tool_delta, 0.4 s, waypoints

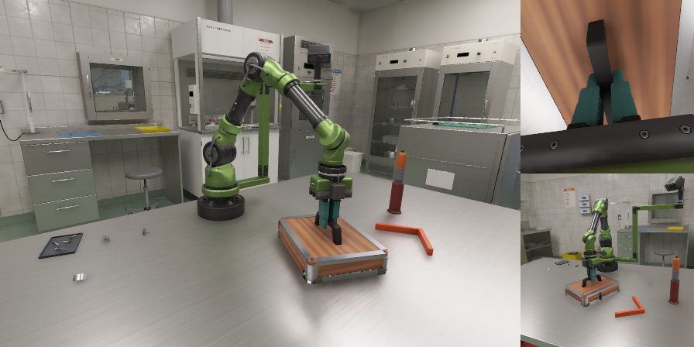R 180 302 674, 0 100 0, 98 0 22, 15. Camera 386, 0 25 97, 100 -1 0

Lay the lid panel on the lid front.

R500500502500500501529
